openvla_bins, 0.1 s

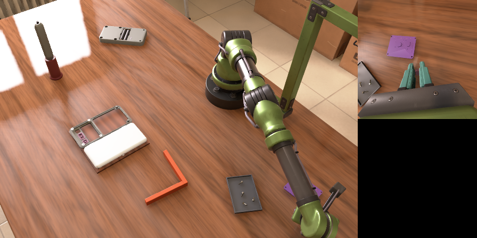R 349 253 933, 29 16 94, 87 38 -33, 16. Camera 912, 0 -65 -76

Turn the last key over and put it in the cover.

128 128 128 136 139 133 34
